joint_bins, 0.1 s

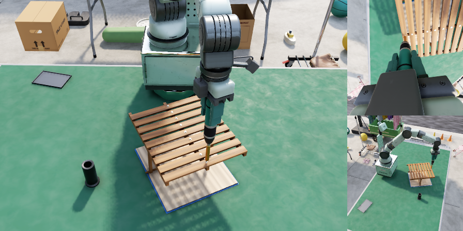R joints -19 39 -11 70 8 72 71, 563 99 353, 1 0 -100, -89 -45 -1, 31. Camera 1165 22 910, -73 -2 -68, -2 100 0

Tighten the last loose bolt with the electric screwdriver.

128 128 128 128 128 128 128 0
